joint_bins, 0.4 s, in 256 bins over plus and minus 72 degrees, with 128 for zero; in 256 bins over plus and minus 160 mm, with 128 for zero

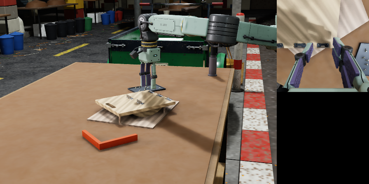R joints -53 101 90 95 79 89 -88, 761 54 82, 1 0 -100, 74 -68 0, 44. Torso joints 602. Base. Camera 386 1511 483, 27 -92 -28, -96 -27 -2

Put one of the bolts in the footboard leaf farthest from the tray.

130 129 127 127 127 129 126 47 128 128 128 128
